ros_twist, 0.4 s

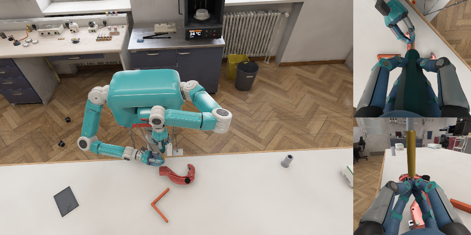R 343 88 871, 26 96 0, 68 -19 -71, 0, tips 0 -5 123, 6 0 123, 0 6 123, -6 0 123. L 343 97 1049, 0 -1 -100, -100 4 -1, 23, tips 0 19 122, 18 0 123, 0 -18 122, -19 0 122. Base. Camera 956 196 1930, -67 -1 -74, 2 100 -4

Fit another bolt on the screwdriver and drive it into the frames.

right_twist: {linear: {x: 0.000, y: -0.001, z: -0.003}, angular: {x: 0.00, y: 0.00, z: 0.00}}
right_gripper: {position: 0.017}
right_thumb: {thumb_x: 0.000, thumb_y: -0.062, thumb_z: 0.022}
right_index: {index_x: 0.078, index_y: 0.000, index_z: 0.035}
right_middle: {middle_x: 0.000, middle_y: 0.074, middle_z: 0.035}
right_ring: {ring_x: -0.080, ring_y: 0.000, ring_z: 0.039}
left_twist: {linear: {x: 0.000, y: 0.000, z: 0.000}, angular: {x: 0.00, y: 0.00, z: 0.00}}
left_gripper: {position: 0.008}
left_thumb: {thumb_x: 0.000, thumb_y: 0.000, thumb_z: 0.000}
left_index: {index_x: 0.000, index_y: 0.000, index_z: 0.000}
left_middle: {middle_x: 0.000, middle_y: 0.000, middle_z: 0.000}
left_ring: {ring_x: 0.000, ring_y: 0.000, ring_z: 0.000}
cmd_vel: {linear: {x: 0.000, y: 0.000}, angular: {z: 0.000}}
